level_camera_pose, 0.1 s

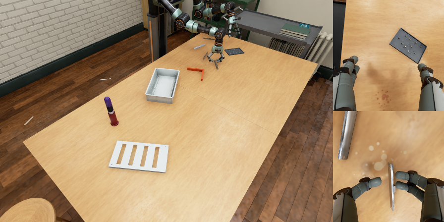R 390 861 1381, 0 100 1, 100 0 1, 27, tips 0 -22 129, 12 21 131, -12 21 131. L 605 780 1706, 25 86 -44, -72 -14 -68, 126, tips 0 75 145, 12 -74 147, -12 -74 147. Base. Camera 877, -1 72 69, 100 1 0
R597715595500600501600500501027t500500500i500500500m500500500 L651695677525586456428486432126t500500500i500500500m500500500 B500500500

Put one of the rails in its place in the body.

R597717595500600501600500501026
